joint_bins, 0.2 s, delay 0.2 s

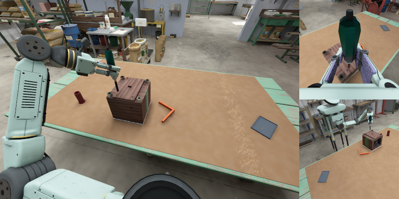R joints -94 78 45 96 62 87 32, 643 286 347, 65 -56 -51, -65 -76 -1, 29. Torso joints 617. Base. Head 14 43. Camera 236 20 592, 71 17 -68, 24 -97 0

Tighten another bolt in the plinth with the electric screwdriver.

129 127 130 144 131 119 115 0 128 128 128 128 128 128
